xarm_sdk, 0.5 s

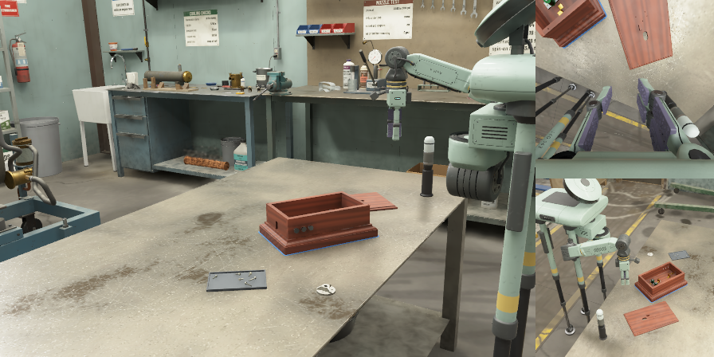R 553 -307 1033, 0 -1 -100, 45 -89 0, 41. Base. Camera -55 1309 1359, 55 -79 -27, -82 -57 -3
arm.set_servo_cartesian([553.2, -307.3, 1032.7, 179.8, 0.2, 26.8])
arm.set_gripper_position(291)
base.move(0.0, 0.0, 0.0)

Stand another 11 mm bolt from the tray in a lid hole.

arm.set_servo_cartesian([584.5, -185.8, 1014.5, 180.1, -0.2, 34.9])
arm.set_gripper_position(231)
